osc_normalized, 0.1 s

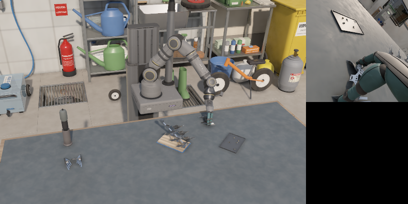R 409 266 777, 0 0 -100, 92 -38 0, 81, tips 12 -8 104, 18 86 105, 3 86 105. Base. Camera 1838 -484 1843, -82 23 -52, 26 96 1

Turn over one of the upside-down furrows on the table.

[0.000, 0.006, 0.000, -0.001, 0.000, -0.010, -0.96, 0.000, 0.000, 0.000, 0.000, 0.000, 0.000, 0.000, 0.000, 0.000, 0.000, 0.000, 0.000]
